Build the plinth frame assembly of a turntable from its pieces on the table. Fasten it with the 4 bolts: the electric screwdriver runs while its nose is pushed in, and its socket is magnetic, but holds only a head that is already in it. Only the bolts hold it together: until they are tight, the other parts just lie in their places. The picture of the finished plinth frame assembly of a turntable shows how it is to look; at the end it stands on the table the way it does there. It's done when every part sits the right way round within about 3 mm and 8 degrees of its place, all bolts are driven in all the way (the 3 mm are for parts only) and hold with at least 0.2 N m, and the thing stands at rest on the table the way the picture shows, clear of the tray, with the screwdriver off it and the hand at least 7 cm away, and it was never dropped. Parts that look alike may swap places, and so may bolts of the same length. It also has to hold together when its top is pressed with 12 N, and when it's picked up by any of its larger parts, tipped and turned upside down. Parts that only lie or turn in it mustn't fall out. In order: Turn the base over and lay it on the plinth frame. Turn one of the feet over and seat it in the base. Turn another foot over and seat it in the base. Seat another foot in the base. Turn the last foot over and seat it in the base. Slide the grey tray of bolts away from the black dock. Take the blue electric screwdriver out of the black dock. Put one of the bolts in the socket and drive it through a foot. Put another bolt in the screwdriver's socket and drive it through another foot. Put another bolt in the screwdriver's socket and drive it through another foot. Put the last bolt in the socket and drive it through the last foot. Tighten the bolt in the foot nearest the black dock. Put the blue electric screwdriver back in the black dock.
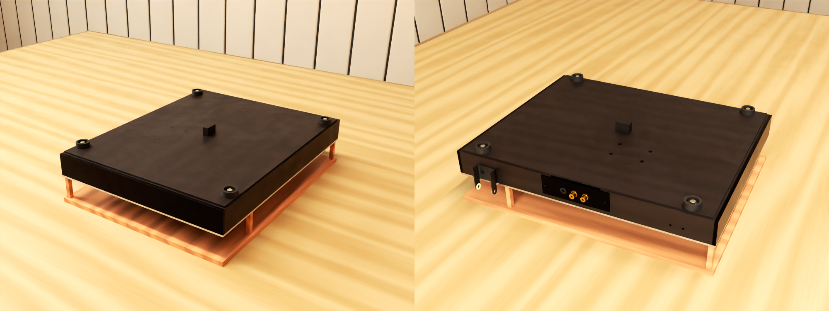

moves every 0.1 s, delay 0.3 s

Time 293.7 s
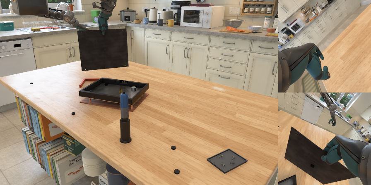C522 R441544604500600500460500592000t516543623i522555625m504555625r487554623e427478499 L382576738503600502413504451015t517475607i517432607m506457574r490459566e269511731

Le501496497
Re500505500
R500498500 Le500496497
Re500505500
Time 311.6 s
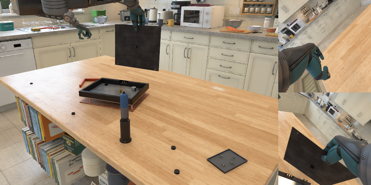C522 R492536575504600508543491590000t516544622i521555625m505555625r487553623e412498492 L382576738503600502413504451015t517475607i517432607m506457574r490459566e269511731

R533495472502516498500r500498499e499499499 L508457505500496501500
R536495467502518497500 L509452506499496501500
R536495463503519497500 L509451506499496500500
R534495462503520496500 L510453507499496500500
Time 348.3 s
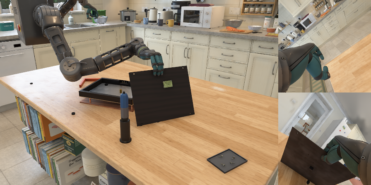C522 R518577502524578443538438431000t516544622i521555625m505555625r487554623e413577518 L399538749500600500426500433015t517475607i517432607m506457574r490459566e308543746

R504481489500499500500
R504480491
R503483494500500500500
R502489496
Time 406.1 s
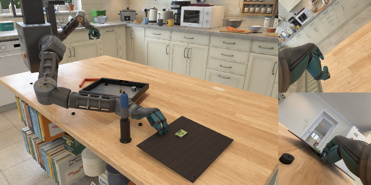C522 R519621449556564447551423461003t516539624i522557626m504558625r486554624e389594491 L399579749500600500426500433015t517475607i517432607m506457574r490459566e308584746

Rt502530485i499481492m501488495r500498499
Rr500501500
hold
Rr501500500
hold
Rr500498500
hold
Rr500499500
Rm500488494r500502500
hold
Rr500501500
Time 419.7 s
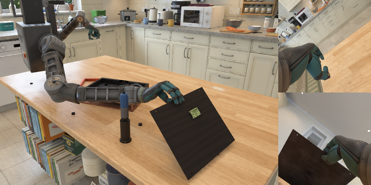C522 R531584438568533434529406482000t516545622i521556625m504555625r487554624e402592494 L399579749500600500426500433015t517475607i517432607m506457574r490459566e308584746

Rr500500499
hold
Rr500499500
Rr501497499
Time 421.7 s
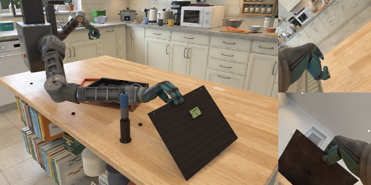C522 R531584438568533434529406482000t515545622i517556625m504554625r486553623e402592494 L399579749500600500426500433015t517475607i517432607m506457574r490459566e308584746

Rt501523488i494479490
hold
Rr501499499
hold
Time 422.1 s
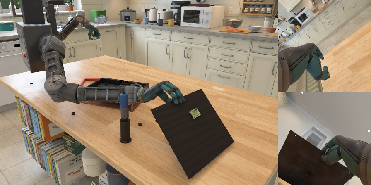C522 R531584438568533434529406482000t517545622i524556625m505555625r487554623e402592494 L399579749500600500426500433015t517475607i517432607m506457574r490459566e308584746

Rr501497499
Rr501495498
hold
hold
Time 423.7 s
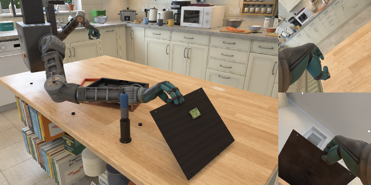C522 R531584438568533434529406483000t516545622i520556625m505555625r486554624e402592494 L399579749500600500426500433015t517475607i517432607m506457574r490459566e308584746

Rr501497499
hold
hold
hold
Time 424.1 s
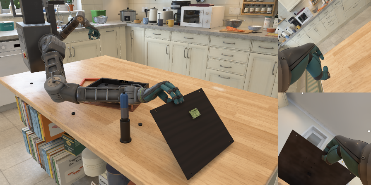C522 R531584438568533434529406483000t515545622i520556625m505555625r486555624e402592494 L399579749500600500426500433015t517475607i517432607m506457574r490459566e308584746

Rt504523488r500499499
hold
hold
Rr500497499
hold
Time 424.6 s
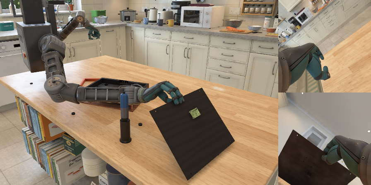C522 R531584438568533434529406483000t515545622i520556625m505555625r487554624e402592494 L399579749500600500426500433015t517475607i517432607m506457574r490459566e308584746

hold
Rr500499500
hold
hold
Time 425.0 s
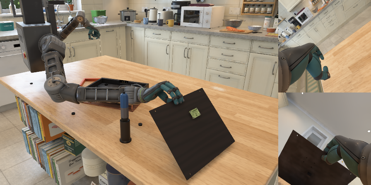C522 R531584438568533434529406483000t515545622i520556625m505555625r487554623e402592494 L399579749500600500426500433015t517475607i517432607m506457574r490459566e308584746

Rr501500500
hold
Rt505523488r500499500
Rr500498499
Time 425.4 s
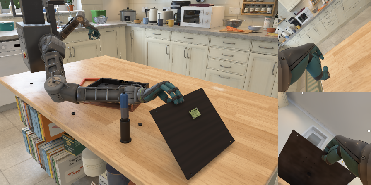C522 R531584438568533434529406483000t515545622i520556625m505555625r486554624e402592494 L399579749500600500426500433015t517475607i517432607m506457574r490459566e308584746

hold
Rr500499500
Rr500499500
hold
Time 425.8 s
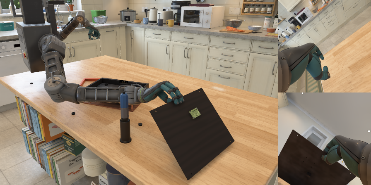C522 R531584438568533434529406483000t516545622i520556625m505555625r487555624e402592494 L399579749500600500426500433015t517475607i517432607m506457574r490459566e308584746

Rr500501500
hold
Rr500500499
Rt504522489i500480491m500493497r501493496
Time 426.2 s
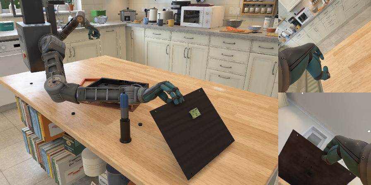C522 R531584438568533434529406483000t516545622i520556625m505555625r486555624e402592494 L399579749500600500426500433015t517475607i517432607m506457574r490459566e308584746

Rr502492496
Rt505523488i502479490m500492496r501498499
Rm500492496r500503502
Rr499504502
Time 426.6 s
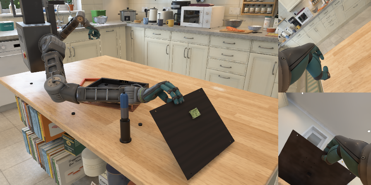C522 R531584438568533434529406483000t516545622i520556625m505555625r486555623e402592494 L399579749500600500426500433015t517475607i517432607m506457574r490459566e308584746

Rt503522489i503481492m500495498r501495498
Ri503481491r501493497
hold
Rt503523488i503479490m500493496r499502501
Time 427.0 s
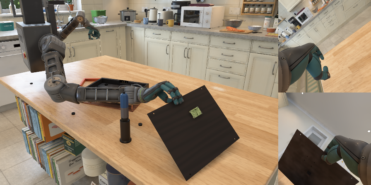C522 R531584438568533434529406483000t516545622i517556625m504554625r487553623e402592494 L399579749500600500426500433015t517475607i517432607m506457574r490459566e308584746

hold
hold
Rm501493496
Rr500499500
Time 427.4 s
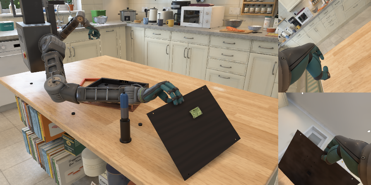C522 R531584438568533434529406483000t517545622i519557625m504554625r487551622e402592494 L399579749500600500426500433015t517475607i517432607m506457574r490459566e308584746

hold
hold
Rt500523488
hold
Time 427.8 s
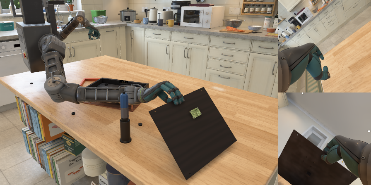C522 R531584438568533434529406483000t518545622i521556625m504554625r487553623e402592494 L399579749500600500426500433015t517475607i517432607m506457574r490459566e308584746

hold
hold
hold
Rt499522488
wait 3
Rt499522489
hold
Rr501499499
hold
Rt498522489r501498499
Rr501496499
hold
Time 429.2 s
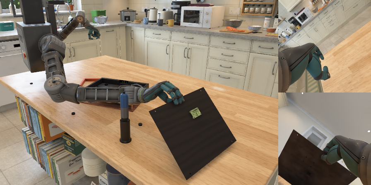C522 R531584438568533434529406483000t518545622i521556625m504554625r487553623e402592494 L399579749500600500426500433015t517475607i517432607m506457574r490459566e308584746

Rr500497499
Rr500499499
hold
R500499500
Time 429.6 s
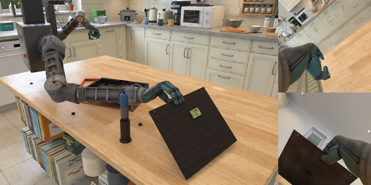C522 R531584438568533434529406483000t518545622i521556625m504554625r488552623e402592494 L399579749500600500426500433015t517475607i517432607m506457574r490459566e308584746

R500497500r500497499e500495498 L500498500
R500493500 L500494500
R500487500e500487499 L500488500e501489500
R500483500t497522489r501498499e500482500 L500483500e499482500
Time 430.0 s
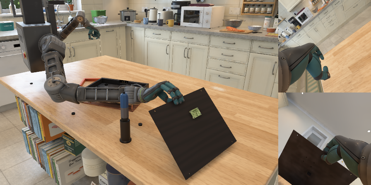C522 R531584438568533434529406483000t517545622i521556625m504554625r487553623e402592494 L399579749500600500426500433015t517475607i517432607m506457574r490459566e308584746

R500478500r501499499e501476501 L500478500e498476500
R500476500e501475501 L500476500e499475500
R500471499m501493497r500497499e501470500 L500471500e500471500
R500467500e501466500 L501468500e500467500
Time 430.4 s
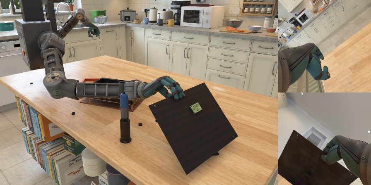C522 R531579438568533434529406483000t517545622i521556625m504554625r487553623e402587493 L399574749500600500426500433015t517475607i517432607m506457574r490459566e309580746

R500464500e501464502 L501465500e500464499
R500462500m500494497r501498499e501461503 L500462500e499462498
R500461500e501459505 L500461500e499460496
R500460500e501457507 L500460500e499459495
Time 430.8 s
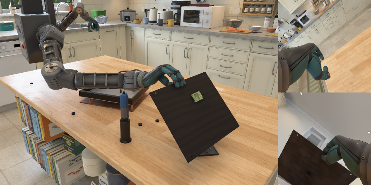C522 R531566438568533434529406483000t517545622i521556625m505554625r487553623e402576492 L399561749500600500426500433015t517475607i517432607m506457574r490459566e309568746

R500460500r500497499e502456509 L500460500e499459493
R500460500r500496499e502456511 L500461500e498460492
R499461500e502457513 L500462499e498461490
R499464500r501498499e502459515 L500464500e498463489
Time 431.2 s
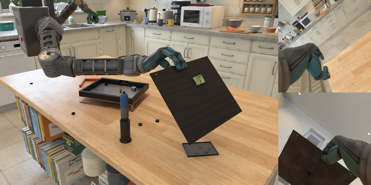C522 R531550438568533434529406483000t517545622i521556625m505555625r487553623e402561490 L399545749500600500426500433015t517475607i517432607m506457574r490459566e309553748

R499466501r500500499e503461517 L500466500e498466488
R499469500t497522488r500499499e503464518 L501470500e498469487
R499473500r501497499e503467519 L501473500e498473487
R499477500r501495498e503472520 L500478500e498478486
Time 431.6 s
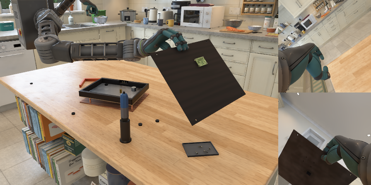C522 R531534438568533434529406483000t517545622i521556625m505555625r487553623e401546489 L399530749500600500426500433015t517475607i517432607m506457574r490459566e309537749

R499482500t497522489e503477520 L500482500e498482486
R499487500r500497499e503482520 L500487499e498487487
R499493500e503486519 L501492499e499492487
Rm500493496e503491517 Le499497488
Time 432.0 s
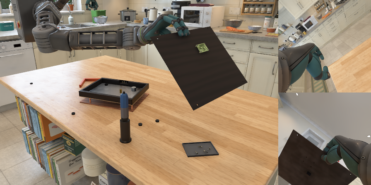C522 R531524438568533434529406483000t517545622i521556625m505555625r487553623e401534488 L399519749500600500426500433015t517475607i517432607m506457574r490459566e309526749

Re503494515 Le498499489
Re502496513 L500500500e498499491
Rr501498499
hold
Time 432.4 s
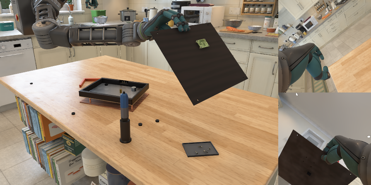C522 R531521438568533434529406483000t517545622i521556625m505555625r487553623e401530490 L399516749500600500426500433015t517475607i517432607m506457574r490459566e309522748

Ri498478490r501497499
Rt496522489
hold
hold
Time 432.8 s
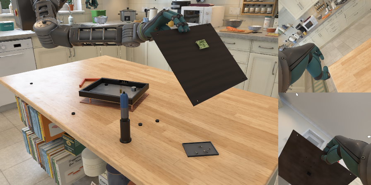C522 R531522438568533434529406483000t517545622i521556625m505555625r487553623e402530492 L399517749500600500426500433015t517475607i517432607m506457574r490459566e308522746

hold
hold
hold
R500499500
hold
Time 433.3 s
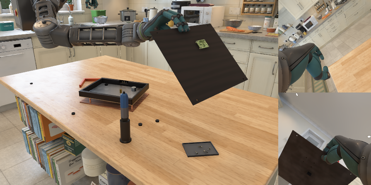C522 R531521438568533434529406483000t517545622i521556626m505555625r487553623e402530492 L399517749500600500426500433015t517475607i517432607m506457574r490459566e308522747

hold
hold
Rm500494497
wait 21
Ri498478489
hold
hold
hold
hold
hold
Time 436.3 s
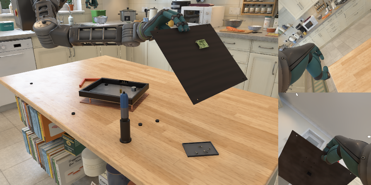C522 R531521438568533434529406483000t517545622i522556626m505555625r487553623e402530492 L399516749500600500426500433015t517475607i517432607m506457574r490459566e309522747

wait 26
Rr501496498
hold
hold
Rm500495497r500496498
hold
hold
hold
hold
Rt496522488
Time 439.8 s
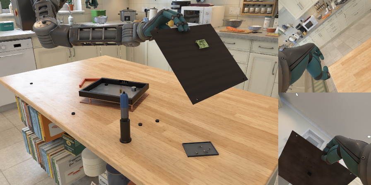C522 R531521438568533434529406483000t517545622i522556626m505555625r487553623e402530492 L399516749500600500426500433015t517475607i517432607m506457574r490459566e309522747

hold
hold
hold
hold
hold
hold
Rr501495498
hold
hold
Rr501496498
hold
hold
Rr501495498
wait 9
Rm500495498
hold
hold
Rt497522488
hold
Rm501494497
Rr500496498
hold
Rm500495498
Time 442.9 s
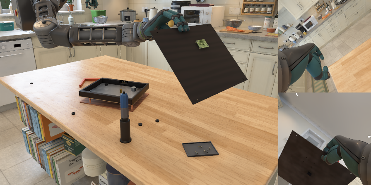C522 R531521438568533434529406483000t517545622i522556625m505555625r488553623e402530492 L399516749500600500426500433015t517475607i517432607m506457574r490459566e309522747

Rr501495498
hold
Rt497522489
hold
hold
hold
Rr501496498
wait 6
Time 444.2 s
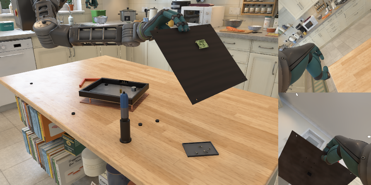C522 R531521438568533434529406483000t516544622i522555625m505554625r488553623e402530492 L399516749500600500426500433015t517475607i517432607m506457574r490459566e309522747

hold
Rr500496499
hold
hold
Rr500497498
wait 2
Rr501495498
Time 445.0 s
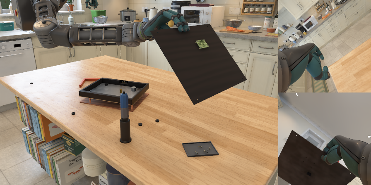C522 R531521438568533434529406483000t516544622i522555625m505555625r487553623e402530492 L399516749500600500426500433015t517475607i517432607m506457574r490459566e309522747

Rm500495497
hold
hold
hold
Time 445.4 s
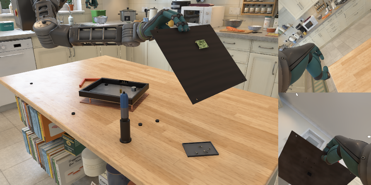C522 R531521438568533434529406483000t516544622i522555625m505555625r487553623e402530492 L399516749500600500426500433015t517475607i517432607m506457574r490459566e309522747

hold
hold
hold
hold
hold
hold
hold
hold
hold
hold
hold
hold
hold
hold
hold
hold
hold
hold
hold
hold
hold
hold
hold
hold
hold
Rt498522489
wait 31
R501500505501502500500
R503502511502504500500
R505504523503506501500
R506507533504508502500
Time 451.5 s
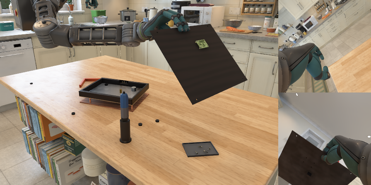C522 R531521438568533434529406483000t517544622i522555625m505555625r487553623e402530492 L399516749500600500426500433015t517475607i517432607m506457574r490459566e309522747

R507509542506510504500e514499505
R508511547507512504500
R508511550508511505500i498478489e524493507
R508511551509510505500
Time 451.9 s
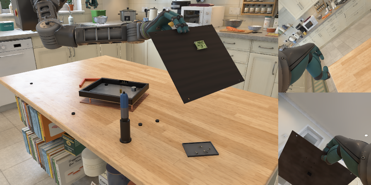C522 R532524448560538430529407475000t517544622i522555625m505554625r487553623e404531494 L399516749500600500426500433015t517475607i517432607m506457574r490459566e309522747

R506510551510508505500r501496499
R504509552510507505500r501497499e525490511
R502507552510505505500r501498499
R500505550510504505500
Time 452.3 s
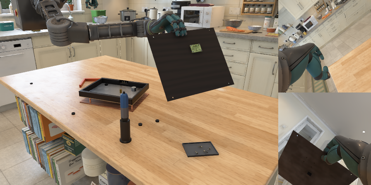C522 R535529468547550427530413460000t516545622i520556625m505554625r487552623e413528496 L399516749500600500426500433015t517475607i517432607m506457574r490459566e309522747

R499504550511502505500
R499503552511501505500r500496499e518505516
R497504554511499506500
R495505553510496506500r500497499
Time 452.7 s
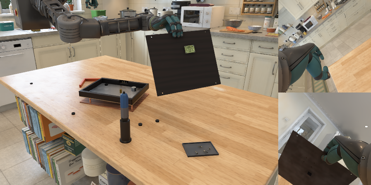C522 R535532489538563432532422446000t516545622i520555625m505555625r488553623e422526501 L399516749500600500426500433015t517475607i517432607m506457574r490459566e308522746

R494505551510492507500r500499499
R494505549510490507500e506508510
R494503546510488507500r501498499 L500500500
R492502543509486507500t499522489m500495498r501496498
